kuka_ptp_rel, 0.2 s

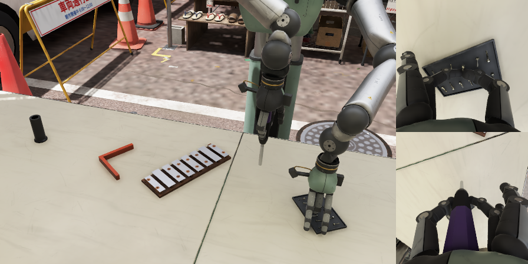R joints 109 -8 -125 70 -61 31 0, 582 44 217, -1 -2 -100, -98 19 0, 22, tips 0 -21 144, 23 77 145, 0 18 145, -23 78 145. L joints 63 26 -74 55 -70 -21 115, 645 217 13, 11 -6 -99, -99 -8 -10, 0, tips 0 9 128, 23 -91 139, 0 -5 130, -23 -92 138. Torso joints 772. Base. Camera 1496 112 808, -80 -24 -56, -29 96 1

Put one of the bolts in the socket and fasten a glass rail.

R: PTP_REL {A1 -0.02, A2 -0.02, A3 -0.02, A4 -0.05, A5 0.00, A6 0.02, A7 -0.02}
R: GRIP(6.9)
L: PTP_REL {A1 0.57, A2 0.77, A3 0.70, A4 1.80, A5 -1.63, A6 -0.32, A7 1.24}
L: SET_ring({ring_x 0.0, ring_y 4.3, ring_z 2.6})
